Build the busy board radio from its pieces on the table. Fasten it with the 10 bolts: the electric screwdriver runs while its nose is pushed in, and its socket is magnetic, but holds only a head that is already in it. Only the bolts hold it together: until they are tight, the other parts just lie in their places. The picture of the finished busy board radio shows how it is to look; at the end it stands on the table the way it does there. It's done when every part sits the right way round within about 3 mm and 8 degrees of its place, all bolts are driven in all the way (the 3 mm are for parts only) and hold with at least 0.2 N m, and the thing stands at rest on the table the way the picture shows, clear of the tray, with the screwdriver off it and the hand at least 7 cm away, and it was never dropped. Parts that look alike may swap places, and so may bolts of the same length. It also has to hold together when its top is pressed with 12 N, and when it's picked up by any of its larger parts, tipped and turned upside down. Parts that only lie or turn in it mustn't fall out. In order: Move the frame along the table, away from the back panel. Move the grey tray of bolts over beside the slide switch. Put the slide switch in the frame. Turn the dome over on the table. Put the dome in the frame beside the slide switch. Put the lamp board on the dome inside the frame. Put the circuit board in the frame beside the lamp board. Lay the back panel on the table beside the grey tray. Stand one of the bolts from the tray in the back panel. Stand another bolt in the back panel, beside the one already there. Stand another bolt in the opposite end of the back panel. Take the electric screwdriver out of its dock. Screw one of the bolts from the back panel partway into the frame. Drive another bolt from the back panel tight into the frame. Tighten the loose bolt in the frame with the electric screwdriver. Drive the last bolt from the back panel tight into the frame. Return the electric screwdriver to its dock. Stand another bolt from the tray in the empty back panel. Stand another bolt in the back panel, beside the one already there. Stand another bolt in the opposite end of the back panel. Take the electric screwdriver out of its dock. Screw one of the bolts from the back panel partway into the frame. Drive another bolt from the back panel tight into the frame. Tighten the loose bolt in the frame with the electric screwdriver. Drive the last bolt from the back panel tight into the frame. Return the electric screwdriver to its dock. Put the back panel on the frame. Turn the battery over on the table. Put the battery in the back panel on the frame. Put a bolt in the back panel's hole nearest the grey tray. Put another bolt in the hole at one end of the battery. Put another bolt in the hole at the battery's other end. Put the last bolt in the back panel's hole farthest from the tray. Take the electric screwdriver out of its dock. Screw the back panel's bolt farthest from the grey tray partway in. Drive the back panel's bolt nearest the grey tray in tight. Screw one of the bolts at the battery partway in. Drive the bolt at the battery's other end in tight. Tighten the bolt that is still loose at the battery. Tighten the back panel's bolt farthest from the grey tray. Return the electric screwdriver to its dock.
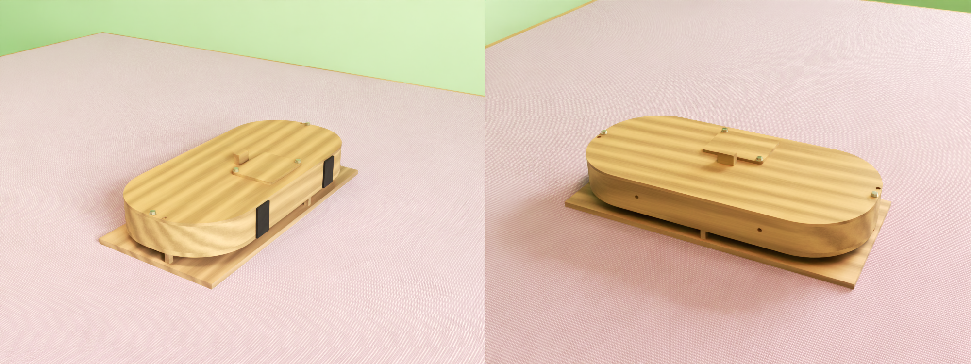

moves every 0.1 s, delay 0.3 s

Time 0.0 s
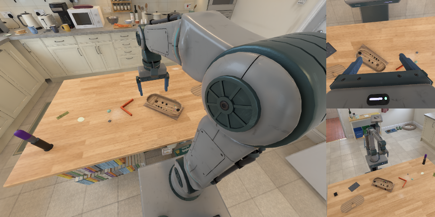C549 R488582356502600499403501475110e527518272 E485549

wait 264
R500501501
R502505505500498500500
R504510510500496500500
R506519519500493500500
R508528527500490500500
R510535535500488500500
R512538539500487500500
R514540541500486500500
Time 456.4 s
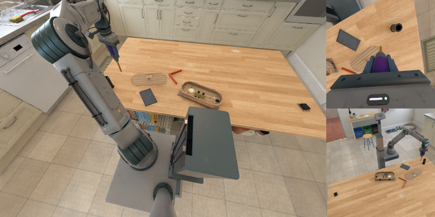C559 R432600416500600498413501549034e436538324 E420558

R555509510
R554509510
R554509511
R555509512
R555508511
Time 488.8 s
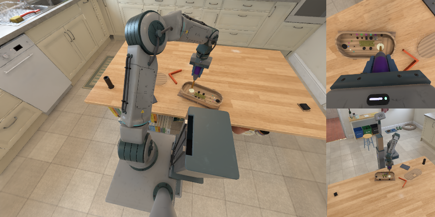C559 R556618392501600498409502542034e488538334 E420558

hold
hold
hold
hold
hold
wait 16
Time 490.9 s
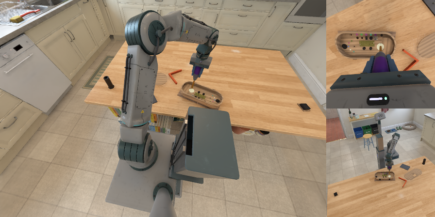C559 R556618392501600498409502542034e488538334 E420558

hold
hold
hold
hold
hold
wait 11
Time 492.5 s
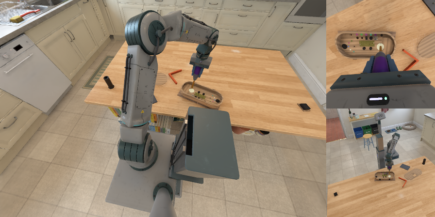C559 R556618392501600498409502542034e488538334 E420558

hold
R499503498
R499508496
R498511495
R498512496
R498509497
R500505499
R500502500
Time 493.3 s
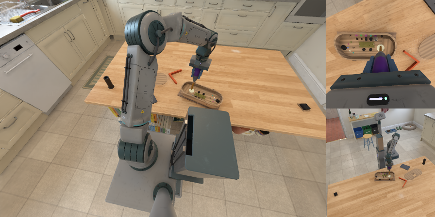C559 R555621390501600498409502542034e488538334 E420558

R500502500
R500502500
R500502500
hold
hold
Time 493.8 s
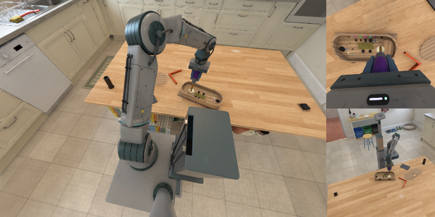C559 R555624390501600497409502542034e488538334 E420558

hold
hold
hold
hold
hold
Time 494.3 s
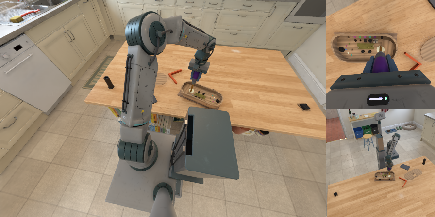C559 R555625390501600497409502542034e488538335 E420558

hold
hold
hold
hold
R500500500
R500501500
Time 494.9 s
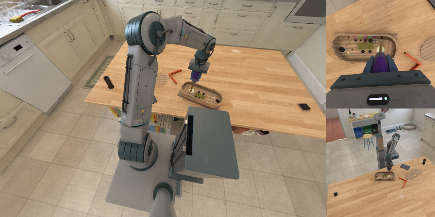C559 R555625390501600498409502542034e488538335 E420558

R500501500
R500501500
R500502500
R500502500
R500502500
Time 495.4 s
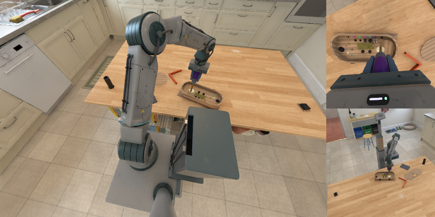C559 R555625390501600498409502542034e488539335 E420558

R500503499
R500504499
hold
hold
hold
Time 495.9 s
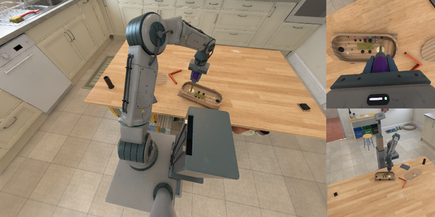C559 R555626390501600498409502542034e488539335 E420558

R499503500
hold
hold
hold
hold
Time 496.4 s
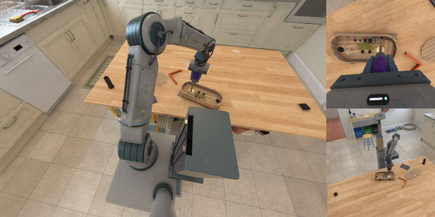C559 R555626390501600498409502542034e489539335 E420558

R500503500
R500504500
hold
hold
hold
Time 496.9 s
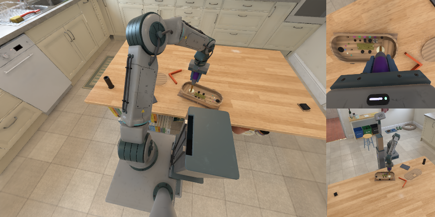C559 R555626390501600498409502542034e488539335 E420558

hold
hold
hold
hold
hold
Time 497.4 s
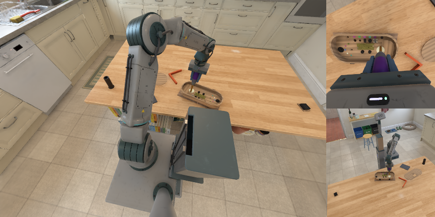C559 R555627390501600498409502542034e489539335 E420558

R500504500
hold
hold
hold
hold
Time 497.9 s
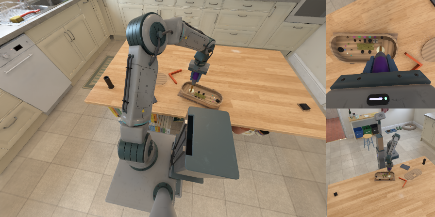C559 R555627390501600498409502542034e489539336 E420558

hold
R500504500
hold
hold
hold
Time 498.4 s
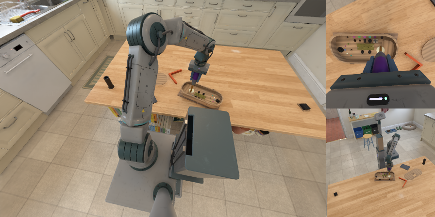C559 R555627390501600498409502542034e489539336 E420558

hold
hold
hold
hold
hold
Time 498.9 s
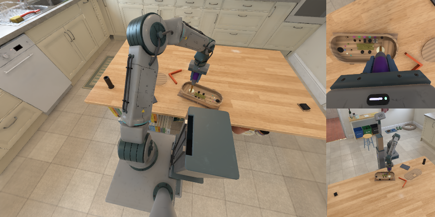C559 R555627390501600498409502542034e489539336 E420558

hold
hold
hold
hold
R500503500
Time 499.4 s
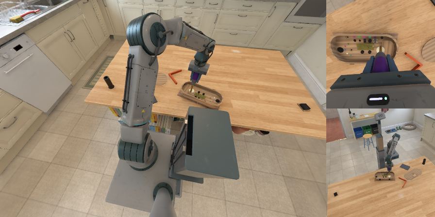C559 R555627390501600498409502542034e489539336 E420558

hold
hold
hold
hold
hold
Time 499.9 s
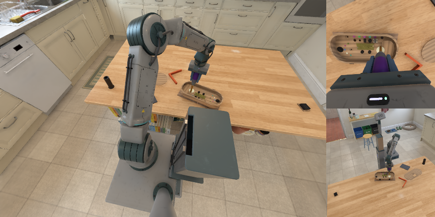C559 R555627390501600498409502541034e489539336 E420558

hold
R500502500
R500500500
R500499501498501500500
R500499505495501500500
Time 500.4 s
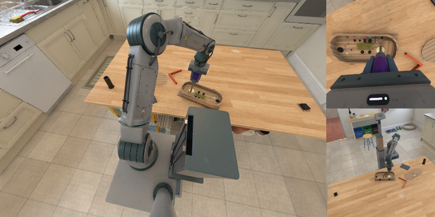C559 R555627390501600498409502542034e489539336 E420558

R500500509490500500500
R499501511487500500500
R499501513487500500500
R500502512488500500500
R500501510490500500500
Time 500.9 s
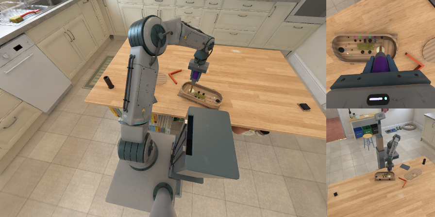C559 R555627393500599488409506542034e489545342 E420558

R500499506
R500496502
R501491501502500500500
R501488501502500500500
R500487501503500500500
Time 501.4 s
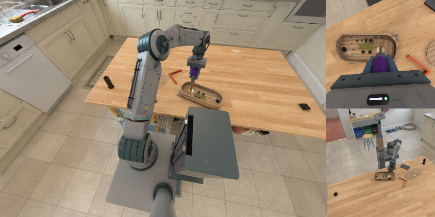C559 R555629398500596471410512541034e491554349 E420558

R500485501505500499500
R500481502508500500500
R501482502511501500500
R501488501513501500500e494481485
R500495501512501500500
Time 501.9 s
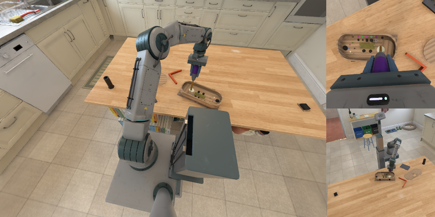C559 R555623399501598478410510542034e491549345 E420558

R500499502509500500500
R501499501505500500500
R501499500
hold
hold
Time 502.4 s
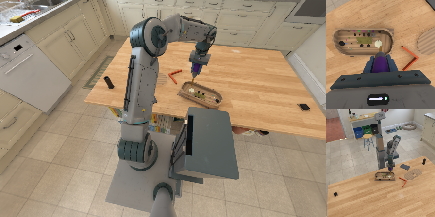C559 R556618399500600497410502544034e489542339 E420558

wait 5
R499501500500497500500
R499504500500494500500
R499508500500489500500
R499511499500486500500
R499512499500488500500
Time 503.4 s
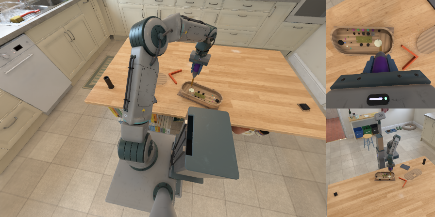C559 R556618399500600497409501542034e489542339 E420558

R499511500501493500500
R499508501
R499504500
R500501500500507500500
R500501500500516500500
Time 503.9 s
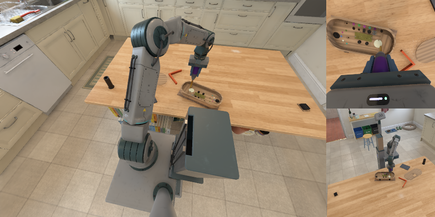C559 R554625400501600498403501525034e490543339 E420558

R500500500500525500500
R500500499500531500500
R499500499500534500500
R499500499500534500500
R499499500500534500500
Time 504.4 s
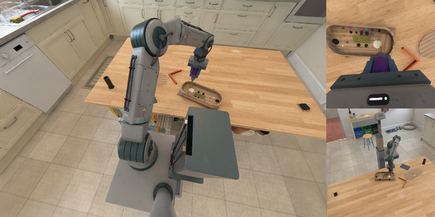C559 R555626399500600498410501544034e489544340 E420558

R500499500500534500500
R500500500500534500500
R500500500500533500500
R500500500500516500500
R500500500500491500500
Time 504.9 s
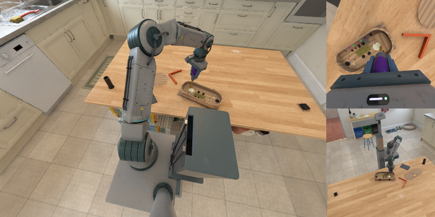C559 R557626397499600498457501590034e485546344 E420558

R500501500500474500500
R500501500500468500500
R500501500500466500500
R500501500500465500500
R500501500500467500500
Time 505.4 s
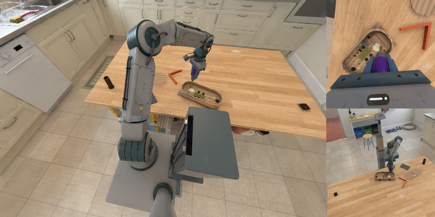C559 R557626397499600498461501592034e485546344 E420558

R500499500500470500500e504498497
R500499500500479500500
hold
R500499500500498500500
hold
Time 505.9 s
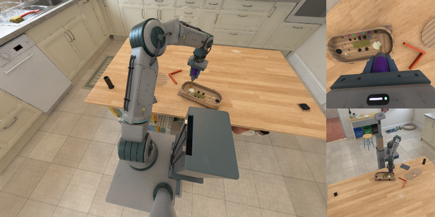C559 R556626399501600498416502555034e488544341 E420558

hold
hold
hold
hold
hold
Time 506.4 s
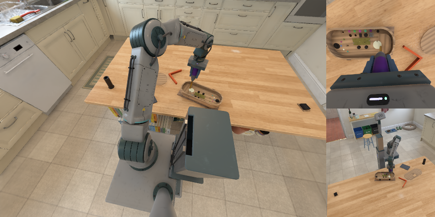C559 R555626399501600498412502547034e489544341 E420558

R500501499
R500502499
R500503499
R500504499
hold
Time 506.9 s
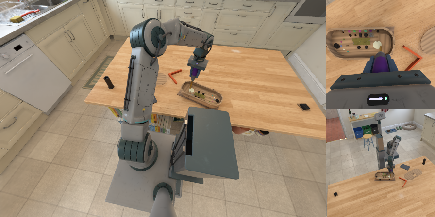C559 R555626399501600498412502547034e489544341 E420558

R500504500
hold
hold
hold
hold
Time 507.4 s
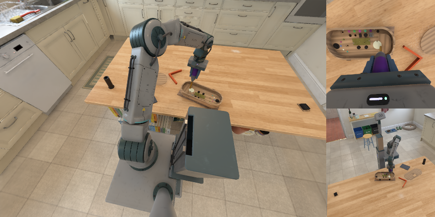C559 R555627399501600498412501547034e489544341 E420558

hold
hold
R500504500
hold
hold
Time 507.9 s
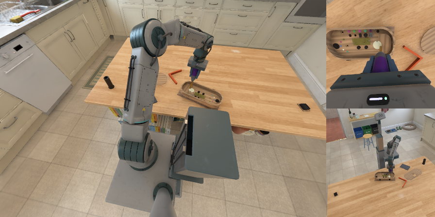C559 R555627399501600498412501547034e489544341 E420558

hold
hold
R500504500
hold
hold
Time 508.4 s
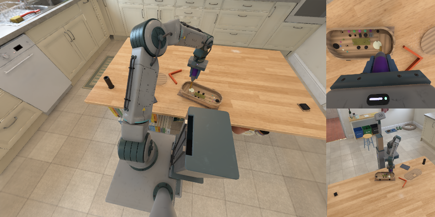C559 R555627399500600498412501547034e489544341 E420558

hold
hold
hold
hold
hold
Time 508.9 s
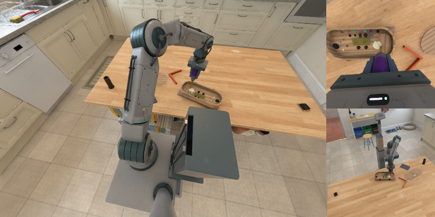C559 R555627399500600498412501547034e489544341 E420558

hold
hold
hold
hold
hold
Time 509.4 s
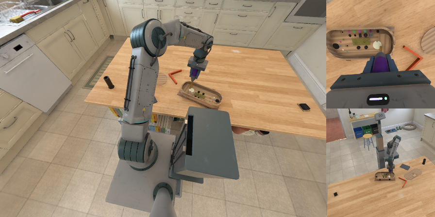C559 R555627399500600498412501547034e489545341 E420558

hold
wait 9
R499501500
R500499500500500500500
R502499497503500502500
R505500494506500505500
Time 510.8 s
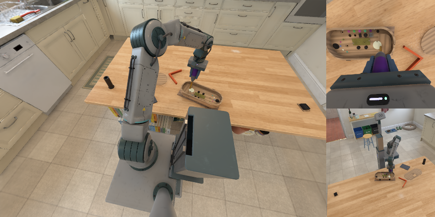C559 R555627399500600498412501547034e489544341 E420558

R507500491509500507500
R508501490510500508500
R508501490510500508500
R508501491509500507500
R505499494506500505500
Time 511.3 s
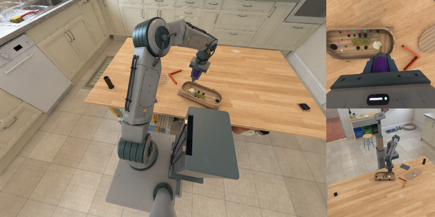C559 R558627396493599507412490547034e495541336 E420558

R502497497
R500493499499500500500
R500488498499500499500
R501485498
R500483499
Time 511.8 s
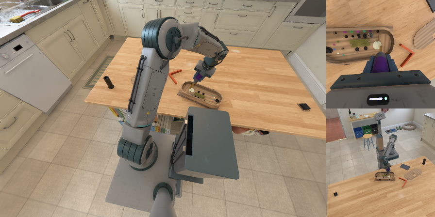C559 R560627393484597517413478545034e499540332 E420558

R494476501499500500500
R486469504
R471471507499499499500
R457481511498499498500
R448489514497498498500
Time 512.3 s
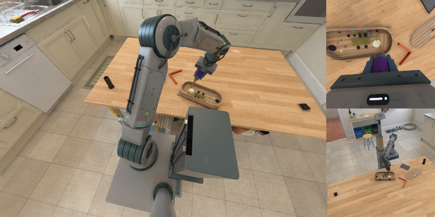C559 R560620392485597516413479545034e497538331 E420558

R447493516498498498500
R447494516498498498500
R445494517498498498500
R446495518498497499500
R447497517498498499500
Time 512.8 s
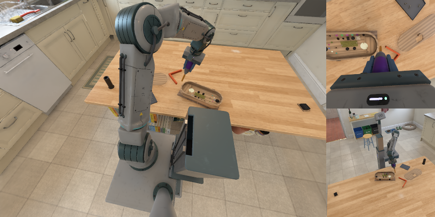C559 R539611398488598513412483544034e484531326 E420558

R449499516498498498500
R447500516498498498500
R447500515498498498500
R446499515498498499500
R446499514498497498500
